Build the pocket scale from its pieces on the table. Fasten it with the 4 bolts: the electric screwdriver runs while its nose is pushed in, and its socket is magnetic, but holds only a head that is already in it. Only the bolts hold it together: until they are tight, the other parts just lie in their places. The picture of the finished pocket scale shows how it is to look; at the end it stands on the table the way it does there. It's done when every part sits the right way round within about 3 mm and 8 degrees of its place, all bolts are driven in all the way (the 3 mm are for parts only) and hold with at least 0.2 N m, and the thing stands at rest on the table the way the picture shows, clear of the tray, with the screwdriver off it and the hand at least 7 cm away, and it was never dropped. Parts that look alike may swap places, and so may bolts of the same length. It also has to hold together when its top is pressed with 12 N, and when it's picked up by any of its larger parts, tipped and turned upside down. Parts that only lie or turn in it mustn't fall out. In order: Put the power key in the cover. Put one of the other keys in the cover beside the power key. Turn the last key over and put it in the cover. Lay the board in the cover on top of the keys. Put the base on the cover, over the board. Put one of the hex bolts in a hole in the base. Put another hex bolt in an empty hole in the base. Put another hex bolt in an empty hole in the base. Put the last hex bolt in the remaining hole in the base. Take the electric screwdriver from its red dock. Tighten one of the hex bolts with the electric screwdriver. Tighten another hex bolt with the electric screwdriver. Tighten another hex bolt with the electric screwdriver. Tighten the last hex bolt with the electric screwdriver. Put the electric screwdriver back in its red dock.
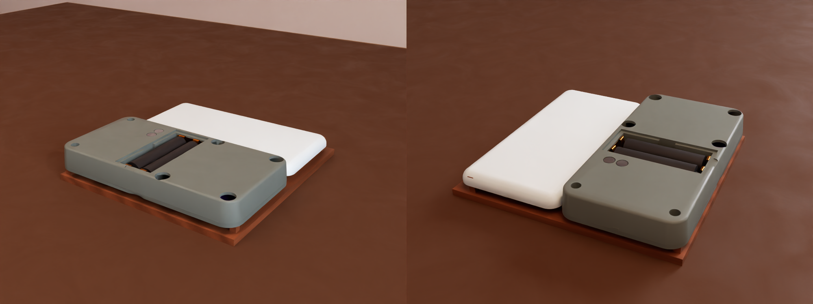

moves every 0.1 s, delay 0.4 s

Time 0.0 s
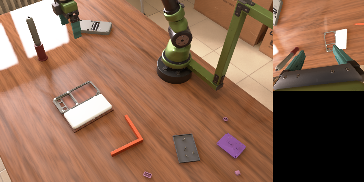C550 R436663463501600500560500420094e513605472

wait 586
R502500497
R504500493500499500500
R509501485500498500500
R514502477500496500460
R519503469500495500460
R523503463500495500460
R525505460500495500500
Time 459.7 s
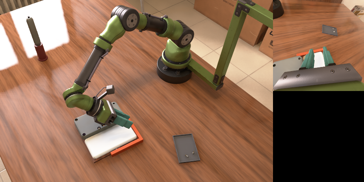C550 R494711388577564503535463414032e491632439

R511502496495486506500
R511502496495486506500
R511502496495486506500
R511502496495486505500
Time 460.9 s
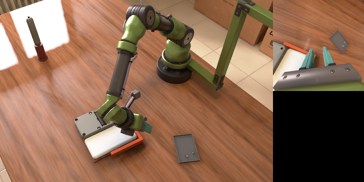C550 R509714383547584528586464463032e504626432

R512503494495484504500
R512502494495484504500
R511502493495484504500
R511502493495484504500
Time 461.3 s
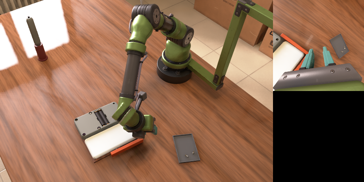C550 R513714381535588531594468486032e508625430

R511502493495483504500
R512501493495483504500
R513502493495483503500
R513502492495483503500
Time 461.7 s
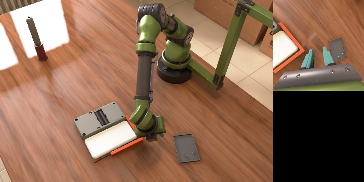C550 R518715378522592531596473511032e512623428

R514501492495482503500
R514501492495482503500
R514502492495482503500
R515503492495482503500
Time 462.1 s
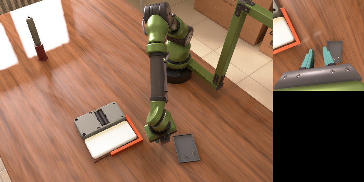C550 R522716376511595529592479534032e516622427

R516502492495483503500
R517502493495482503500
R517503493495482503500
R516504493495484503500
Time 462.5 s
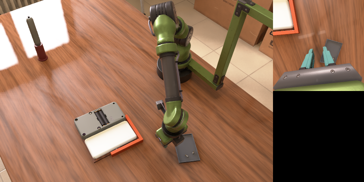C550 R529717372499598522578487561032e521621426

R514505494496486502500
R511507495497489501500
R507508497498493501500
R503507498
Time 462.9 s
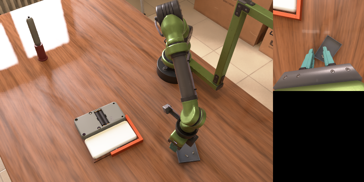C550 R536718369490599513560495580032e525620425

R500505499500499500500
hold
hold
hold
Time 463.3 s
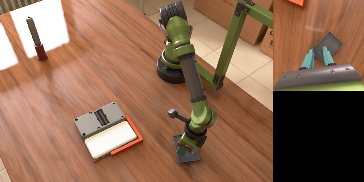C550 R541721367486599508548500588032e527621424

hold
hold
hold
hold
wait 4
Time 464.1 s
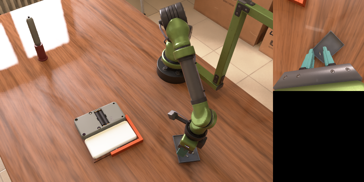C550 R540722367486599508548500588032e527621423

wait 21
R500500500500501500479
R501502500500502500500
R502504500500504500500
R503507500500506500500
R503510500500507500500
R502512500500505500500
R501512501500503500500
R500508500
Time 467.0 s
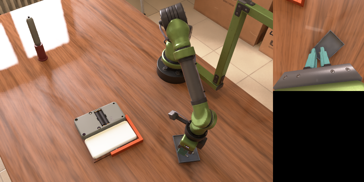C550 R541723367487599508550500586011e527622423

R500505500
hold
hold
hold
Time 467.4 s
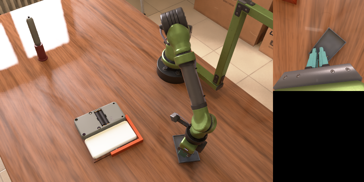C550 R542728367487599510557499582011e527624420

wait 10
R500500499500500500489
hold
hold
hold
hold
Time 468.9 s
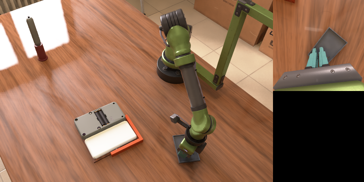C550 R542729367487599509557500582011e527625420

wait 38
R500496501
R499491501
R498484501500501500500
R497479502501504501500
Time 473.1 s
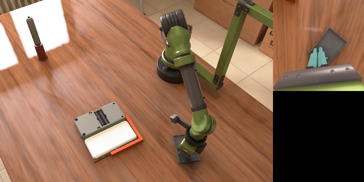C550 R542729367487599509557500582006e527625420

R493479503502507502500
R490482505502510503500
R486489507503514504500
R483494507505516505500
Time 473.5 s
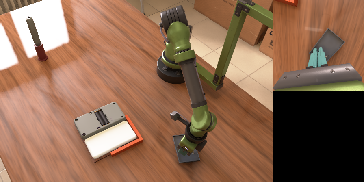C550 R541723367487599510559499581006e528622423

R482498508506517505500
R482498509505518504500
R482498509505518504500
R482498508506518503500
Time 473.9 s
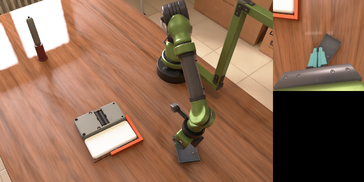C550 R536717370485598516571500570006e528620425

R482498508506518503500
R482499509507518503500
R483499509507518502500
R483498509506518502500
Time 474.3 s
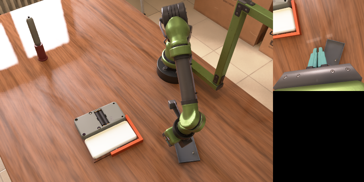C550 R528716373485594529589500547006e527621423

R483498509506518502500
R484498509507518501500
R485498509507518500500
R485499509507517500500
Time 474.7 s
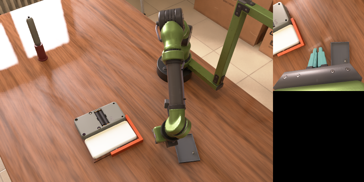C550 R521716377490591540597499524006e525624421

R485498508507517499500
R484498508507518499500
R484498508506518499500
R484498509506518498500
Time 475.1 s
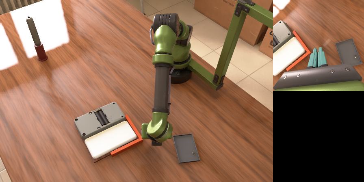C550 R513715381503586551600500495006e520628420

R484498508506518497500
R484499507507518497500
R485498507507518497500
R485498507506518497500
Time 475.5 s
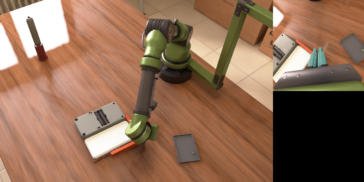C550 R507714384517581556596500471006e516631419

R485498507505518496500
R485498506505518496500
R485499505505518495500
R485499505505517495500
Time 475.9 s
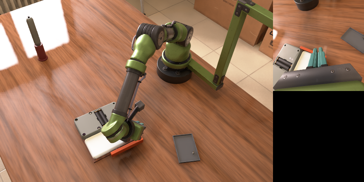C550 R501713387536574556585500447006e510635419

R485498505504517495500
R485497505504518495500
R485498504504518494500
R484498504503518494500
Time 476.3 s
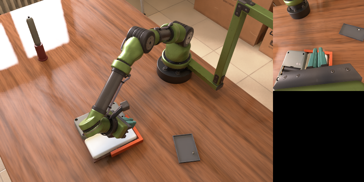C550 R494712390557566548565500424006e500642421

R484498504502518494500
R485498503502518494500
R485499503502518493500
R484498504502518493500
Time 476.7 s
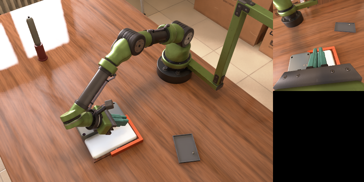C550 R487711392573559535543500410006e493646425

R483498504501518493500
R483498503500518494500
R483499502500518494500
R483499502500518493500
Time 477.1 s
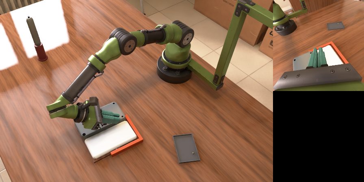C550 R481711393584551517520500402006e487649429

R482498502499518493500e488504518
R482498502498518494500
R481498503498518494500
R481499503498518493500
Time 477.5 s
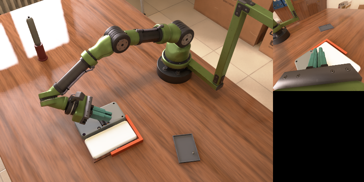C550 R474710394590543494494500400006e482652435

R481499503498518493500
R480498503497518494500
R480497503497518495500
R479498504496518495500
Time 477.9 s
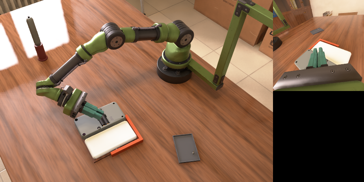C550 R465709395588532466464499407006e477653443

R479499504496518495500
R479499504496518495500
R479498503495518495500
R479498503495518495500
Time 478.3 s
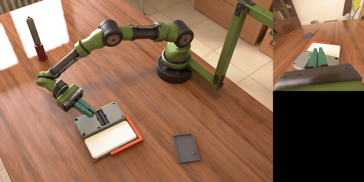C550 R457708396580524445443500418006e475653446

R480500504495517496500
R481502504495515497500
R485506503496512498500
R489511503498509499500
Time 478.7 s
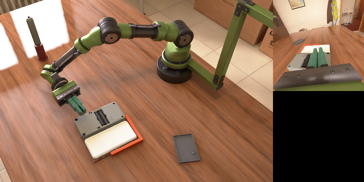C550 R447707398561513422421500438006e474653450

R494514501499505499500
R498515500499502499500
R500512499
R500508500
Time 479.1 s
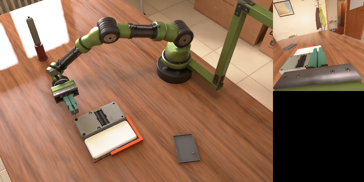C550 R441709399547507412412499452006e473654452

hold
hold
hold
hold
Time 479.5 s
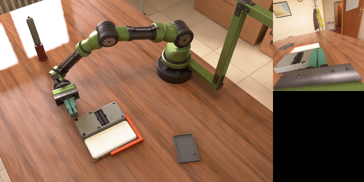C550 R440715399545505411411500455006e472659452

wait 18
R501502499
R501504499
R501506499
R501506499
R501505499
R501503500
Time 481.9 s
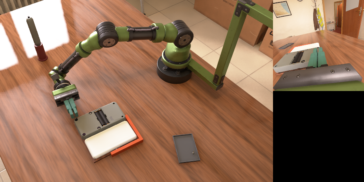C550 R440715399545505411411500455006e472659452

R501502500
R500502500
R500502500
hold
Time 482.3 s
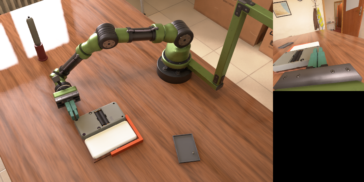C550 R440718399545505411411500455006e471661452

hold
hold
hold
hold
